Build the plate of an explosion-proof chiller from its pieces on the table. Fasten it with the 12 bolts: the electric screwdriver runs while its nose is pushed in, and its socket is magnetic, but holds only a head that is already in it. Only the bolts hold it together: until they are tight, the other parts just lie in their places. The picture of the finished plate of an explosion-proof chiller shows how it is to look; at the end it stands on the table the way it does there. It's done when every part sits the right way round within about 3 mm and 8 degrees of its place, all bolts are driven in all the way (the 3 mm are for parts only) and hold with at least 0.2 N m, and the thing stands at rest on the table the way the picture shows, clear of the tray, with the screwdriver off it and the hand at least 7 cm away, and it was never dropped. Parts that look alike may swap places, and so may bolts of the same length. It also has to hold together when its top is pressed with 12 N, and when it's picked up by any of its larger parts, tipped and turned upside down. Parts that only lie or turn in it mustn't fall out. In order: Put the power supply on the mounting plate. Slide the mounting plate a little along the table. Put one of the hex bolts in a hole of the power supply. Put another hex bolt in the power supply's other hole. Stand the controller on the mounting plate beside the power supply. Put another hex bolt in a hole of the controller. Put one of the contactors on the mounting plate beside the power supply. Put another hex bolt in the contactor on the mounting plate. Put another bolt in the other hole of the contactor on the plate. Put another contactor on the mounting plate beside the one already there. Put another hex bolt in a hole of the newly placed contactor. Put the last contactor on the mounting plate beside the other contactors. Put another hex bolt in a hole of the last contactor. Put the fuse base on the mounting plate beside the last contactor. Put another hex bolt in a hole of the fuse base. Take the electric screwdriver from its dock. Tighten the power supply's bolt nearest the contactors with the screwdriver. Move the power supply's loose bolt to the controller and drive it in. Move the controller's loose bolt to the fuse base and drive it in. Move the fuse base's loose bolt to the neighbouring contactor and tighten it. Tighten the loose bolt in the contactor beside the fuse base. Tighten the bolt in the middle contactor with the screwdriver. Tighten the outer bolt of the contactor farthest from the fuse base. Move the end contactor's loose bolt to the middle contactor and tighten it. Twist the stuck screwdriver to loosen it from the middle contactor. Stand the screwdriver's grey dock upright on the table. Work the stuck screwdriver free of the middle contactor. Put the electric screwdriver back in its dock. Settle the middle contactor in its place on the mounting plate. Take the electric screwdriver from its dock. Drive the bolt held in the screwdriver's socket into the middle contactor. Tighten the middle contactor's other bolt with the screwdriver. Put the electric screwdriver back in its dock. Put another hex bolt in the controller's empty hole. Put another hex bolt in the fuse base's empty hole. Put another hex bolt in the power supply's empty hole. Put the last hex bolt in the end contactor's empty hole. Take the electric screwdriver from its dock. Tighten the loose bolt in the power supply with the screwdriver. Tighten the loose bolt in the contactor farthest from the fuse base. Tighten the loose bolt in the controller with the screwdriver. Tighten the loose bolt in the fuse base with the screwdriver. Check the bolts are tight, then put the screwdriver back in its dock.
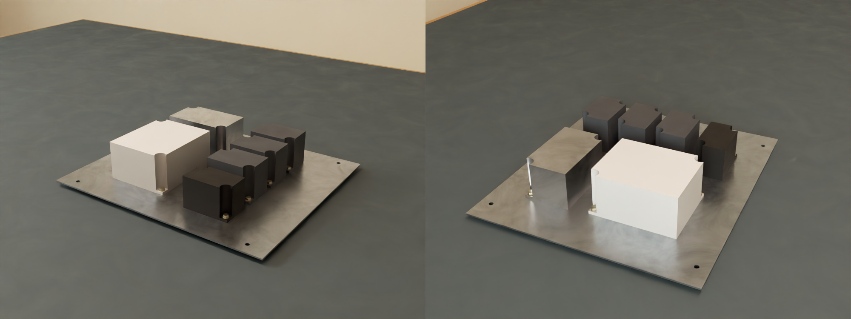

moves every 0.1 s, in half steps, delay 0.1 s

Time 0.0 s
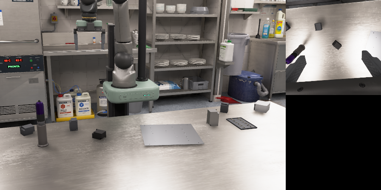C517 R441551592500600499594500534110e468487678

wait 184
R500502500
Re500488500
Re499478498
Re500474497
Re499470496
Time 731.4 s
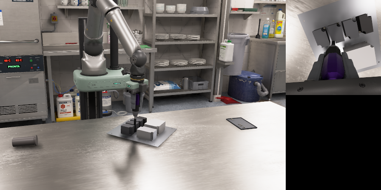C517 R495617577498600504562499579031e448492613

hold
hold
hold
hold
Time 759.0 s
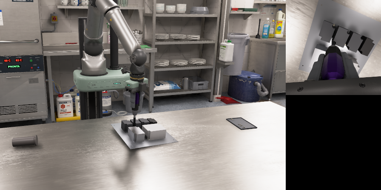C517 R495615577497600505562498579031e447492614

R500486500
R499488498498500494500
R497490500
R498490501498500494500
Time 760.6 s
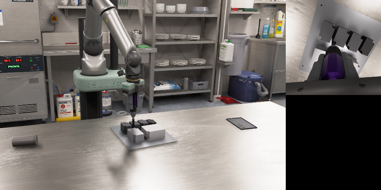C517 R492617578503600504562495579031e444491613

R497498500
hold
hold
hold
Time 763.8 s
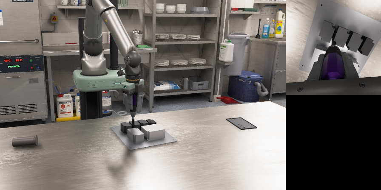C517 R492617578503600504562495579031e444491613

hold
hold
hold
hold
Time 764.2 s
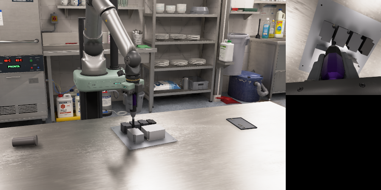C517 R492617578503600504562495579031e444491613

hold
hold
hold
hold
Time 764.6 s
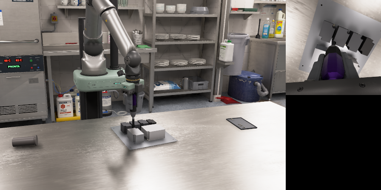C517 R492617578503600504562495579031e444491613

hold
hold
hold
hold
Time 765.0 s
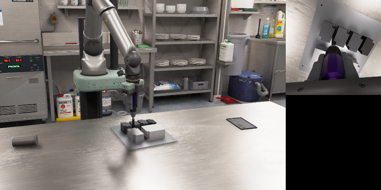C517 R492617578503600504562495579031e444491613

hold
hold
R498498501
R498498501500500497500
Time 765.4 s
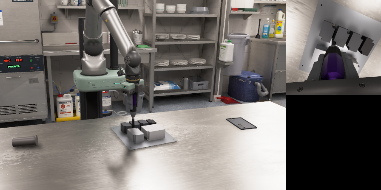C517 R492617578503600504562495579031e444491613

R498498501499500498500
R498498504
R498498504497500500500
R500498506
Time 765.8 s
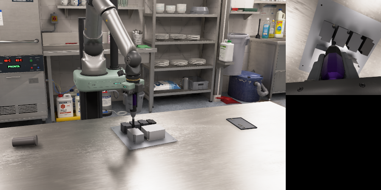C517 R492617578503600503562496579031e444491614

R498498504497500500500
hold
R500498506496500501500
hold
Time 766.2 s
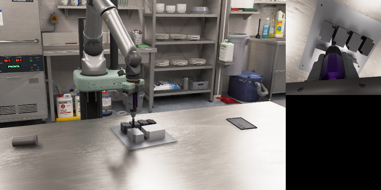C517 R492617578503600503562496579031e445491614

hold
hold
hold
hold
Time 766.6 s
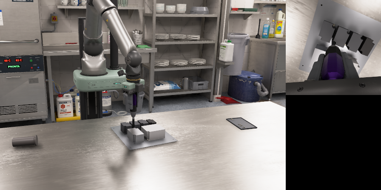C517 R492617578503600503562496579031e445491614

hold
hold
hold
hold
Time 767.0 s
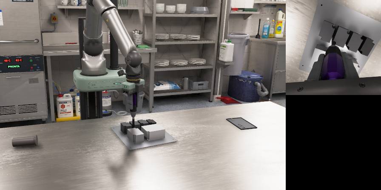C517 R492617578503600503562496579031e445491614

hold
hold
hold
hold
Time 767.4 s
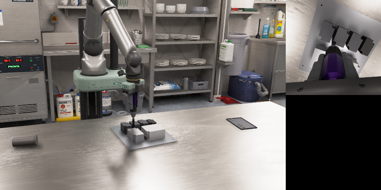C517 R492617578503600503562496579031e445491614

hold
hold
hold
hold
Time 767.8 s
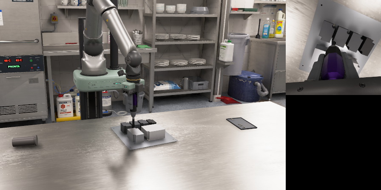C517 R492617578503600503562496579031e445491614

hold
hold
hold
hold
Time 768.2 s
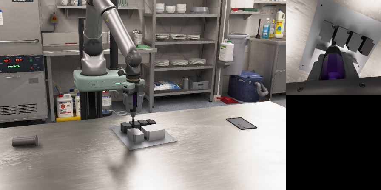C517 R492617578503600503562496579031e445491614

hold
hold
hold
hold
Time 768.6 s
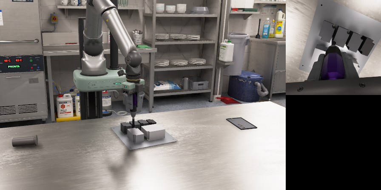C517 R492617578503600503562496579031e445491614

hold
hold
hold
hold
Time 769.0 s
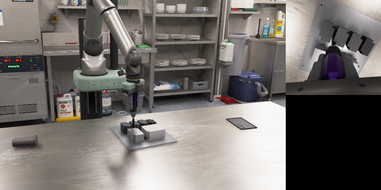C517 R492617578503600503562496579031e445491614

hold
hold
hold
hold
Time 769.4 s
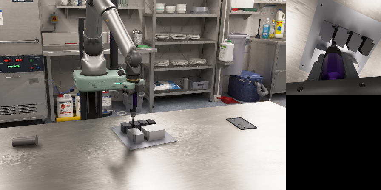C517 R492617578503600503562496579031e445491614

hold
hold
hold
hold
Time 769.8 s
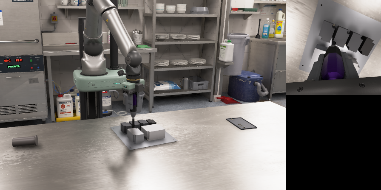C517 R492617578503600503562496579031e445491614

hold
hold
hold
hold
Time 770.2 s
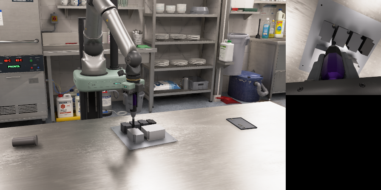C517 R492617578503600503562496579031e445491614

hold
hold
hold
hold
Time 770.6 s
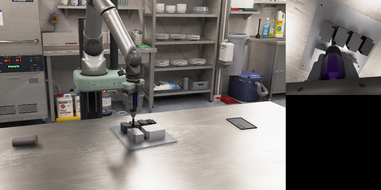C517 R492617578503600503562496579031e445491614

hold
hold
hold
R498498504497500500500
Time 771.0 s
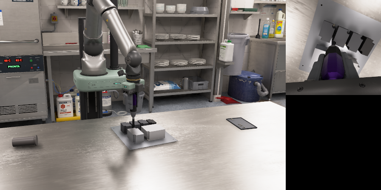C517 R492617578503600503562496579031e445491614

R497498503
R497498500500500500500
R496498498502500499500
R496498498503500497500
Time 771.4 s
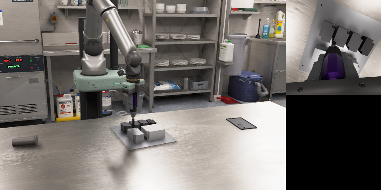C517 R492617578503600503562496579031e444491614

R495498497
R496498498503500497500
hold
hold
